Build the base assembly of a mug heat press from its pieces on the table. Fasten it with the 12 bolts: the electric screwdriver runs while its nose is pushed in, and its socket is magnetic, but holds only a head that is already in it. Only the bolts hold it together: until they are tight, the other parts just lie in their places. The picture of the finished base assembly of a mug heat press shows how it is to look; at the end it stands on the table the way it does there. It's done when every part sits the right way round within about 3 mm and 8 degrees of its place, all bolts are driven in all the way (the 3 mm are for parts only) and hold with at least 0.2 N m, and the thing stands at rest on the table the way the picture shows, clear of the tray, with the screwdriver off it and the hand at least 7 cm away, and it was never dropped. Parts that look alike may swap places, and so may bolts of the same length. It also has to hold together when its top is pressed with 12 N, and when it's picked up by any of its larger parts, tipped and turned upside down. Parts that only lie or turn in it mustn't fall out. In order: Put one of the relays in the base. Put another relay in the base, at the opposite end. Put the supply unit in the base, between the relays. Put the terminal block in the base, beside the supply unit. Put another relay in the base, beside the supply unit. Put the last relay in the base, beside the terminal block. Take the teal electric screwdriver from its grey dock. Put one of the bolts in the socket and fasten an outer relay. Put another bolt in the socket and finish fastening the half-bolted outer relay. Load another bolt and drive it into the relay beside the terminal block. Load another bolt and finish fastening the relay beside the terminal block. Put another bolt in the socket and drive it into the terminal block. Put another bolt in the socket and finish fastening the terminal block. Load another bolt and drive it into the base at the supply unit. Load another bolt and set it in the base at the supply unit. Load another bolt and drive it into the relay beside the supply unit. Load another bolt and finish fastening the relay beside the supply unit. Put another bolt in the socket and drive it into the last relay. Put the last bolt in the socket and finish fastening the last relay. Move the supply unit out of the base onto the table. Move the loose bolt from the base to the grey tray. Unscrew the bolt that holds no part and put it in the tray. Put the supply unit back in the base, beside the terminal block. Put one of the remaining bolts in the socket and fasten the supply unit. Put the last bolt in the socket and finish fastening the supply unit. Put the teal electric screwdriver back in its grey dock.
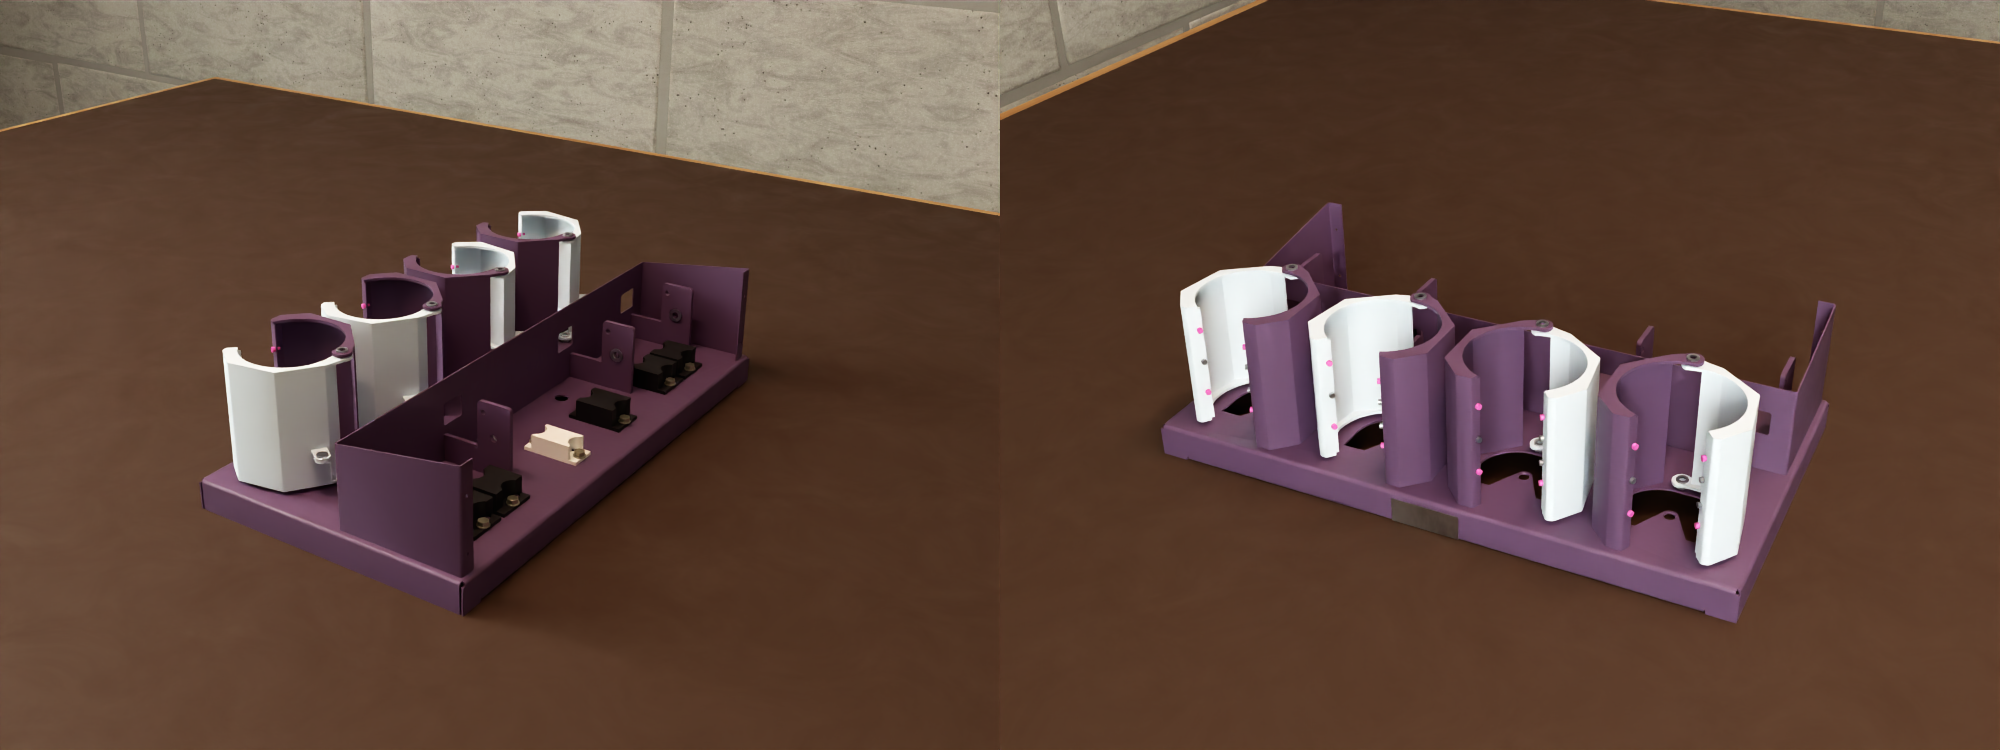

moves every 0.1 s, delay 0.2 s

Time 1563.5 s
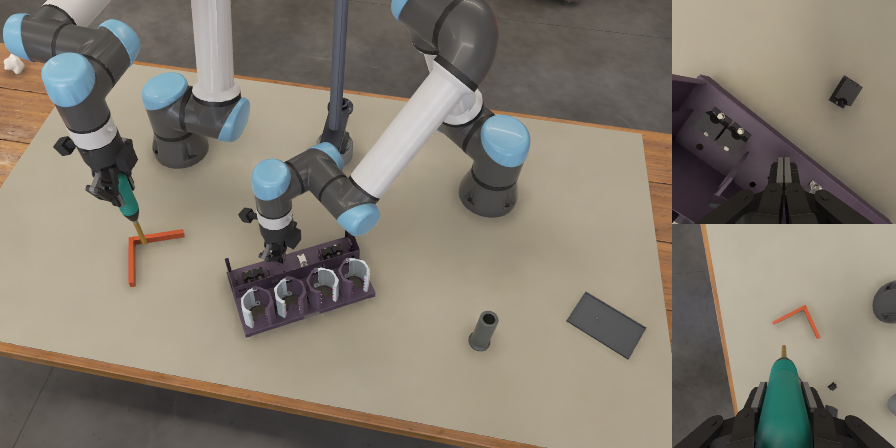C554 R398733435502600500527499596036 L469804445500600500559500581000

L500500500500550500500
L500500500500550500500
L500500500500550500500
L500500500500550500500
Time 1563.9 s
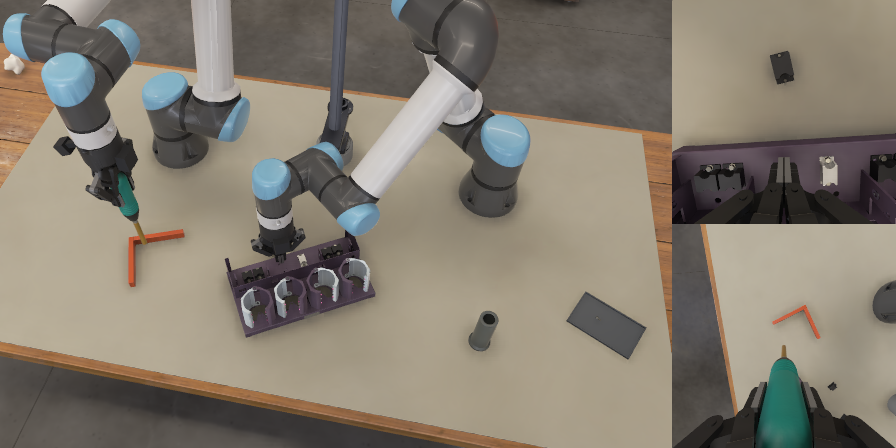C554 R398733435502600500527499596036 L469804445500600500598500519000

L500500500500550500500
L500500500500550500500
L500500500500549500500
L500500500500550500500
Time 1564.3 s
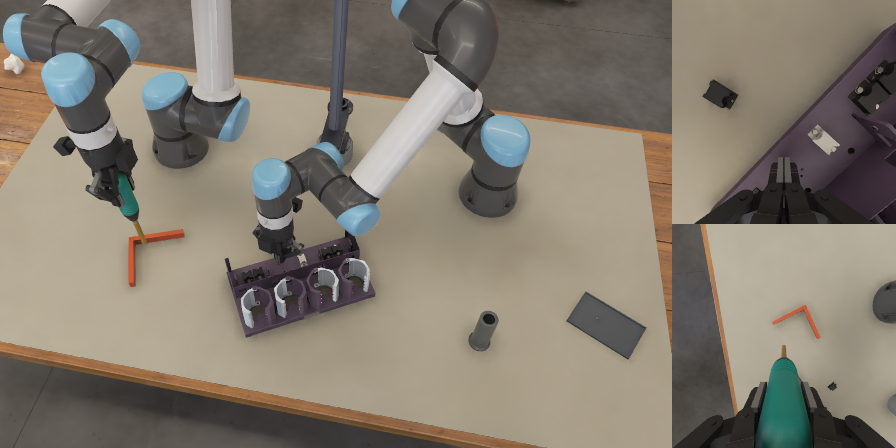C554 R398733435502600500527499596036 L469804445500600500584500446000

L500500500500550500500
L500500500500549500500
L500500500500550500500
L500500500500550500500
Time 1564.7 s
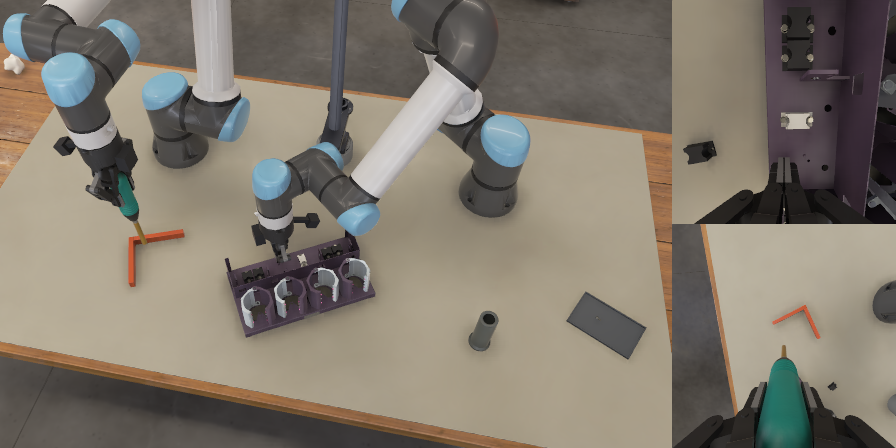C554 R398733435502600500527499596036 L469804445500600500525500403000

L500500500500550500500
L500500500500550500500
L500500500500550500500
L500500500500550500500
